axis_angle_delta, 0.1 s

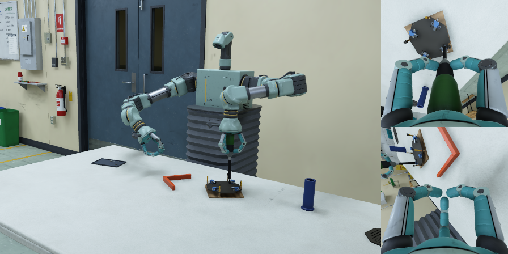R 535 -27 104, -6 76 -65, -34 -62 -70, 10, tips 0 -13 133, 11 6 133, -11 7 133. L 486 309 153, 2 3 -100, -61 -79 -4, 23, tips 0 20 131, 15 -11 132, -19 -8 132. Base. Camera 1810 1041 538, -80 -57 -18, -58 81 3

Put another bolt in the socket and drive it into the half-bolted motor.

right position: 1.1 -6.8 -0.9; rotation: -0.64 -0.49 0.59 16.9; gripper: 1.0; thumb: 0.0 0.0 0.0; index: 0.0 0.0 0.0; middle: 0.0 0.0 0.0
left position: 0.0 0.0 0.1; gripper: 0.9; thumb: 0.0 -1.4 -0.9; index: -2.1 1.2 -1.8; middle: 2.3 1.0 -1.7
base: 0.0 0.0 0.0
